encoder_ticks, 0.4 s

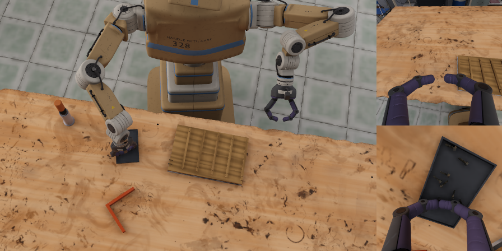R joints 105 29 -119 74 -70 16 22, 479 -317 2, 0 0 -100, -39 92 0, 0, tips 0 -8 130, 0 6 131. L joints 142 56 -114 138 -70 -17 -105, 458 298 233, 74 -6 -67, -9 -100 0, 17, tips 0 17 130, 0 -16 130. Torso joints 376. Base. Camera 1052 -116 1742, -37 4 -93, 5 100 2
3242,2383,692,2887,1255,2225,2293,0,0,-8,130,0,6,131,3662,2680,756,3614,1253,1860,854,17,0,17,130,0,-16,130,376,0,0,2048

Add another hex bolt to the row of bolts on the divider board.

3268,2390,702,2909,1237,2229,2292,0,0,-5,129,0,2,129,3663,2681,756,3615,1253,1860,854,17,0,17,130,0,-16,130,376,0,0,2048
